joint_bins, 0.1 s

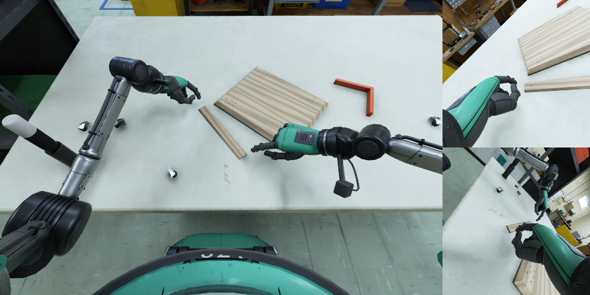R joints 34 78 -58 127 82 -24 -37, 382 -154 34, 20 14 -97, 34 92 21, 0, tips 32 78 94, 29 110 121, 5 41 64, -10 38 58, -22 37 55. L joints 31 19 -19 96 36 -76 -3, 551 118 39, -9 -10 -99, -88 47 3, 0, tips 32 -78 94, 29 -110 121, 5 -40 64, -10 -37 59, -22 -37 54. Torso joints 230. Base. Head 0 52. Camera 133 0 504, 50 0 -87, 0 -100 0

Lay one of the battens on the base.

123 132 131 133 101 129 170 0 128 128 128 128 128 128 128 128 128 128 128 128 128 128 128 119 128 131 136 122 138 127 0 128 128 128 128 128 128 128 128 128 128 128 128 128 128 128 128 128 128 128 128 128
